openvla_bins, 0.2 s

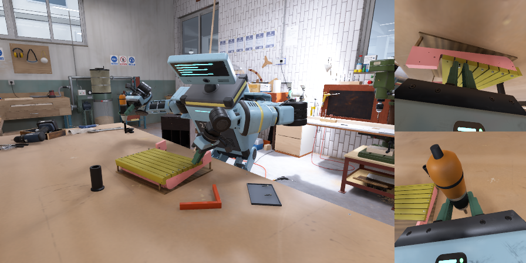R -399 -101 1215, -40 72 -57, -87 -10 48, 35. L -3 118 912, -41 77 48, -61 16 -77, 11. Base. Camera 1153, 0 -98 -22

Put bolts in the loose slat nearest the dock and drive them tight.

142 127 115 127 115 126 0 130 116 124 124 132 131 37 128 128 128
